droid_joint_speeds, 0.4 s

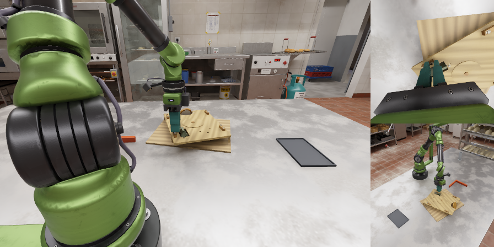R joints -28 31 -53 119 19 54 39, 339 -104 60, -1 -1 -100, 99 -15 0, 11. Camera -174 -122 314, 90 -2 -43, -3 -100 -1

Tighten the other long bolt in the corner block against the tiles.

[0.27, -0.13, 0.35, -0.02, -0.24, -0.12, -0.96, 0.88]
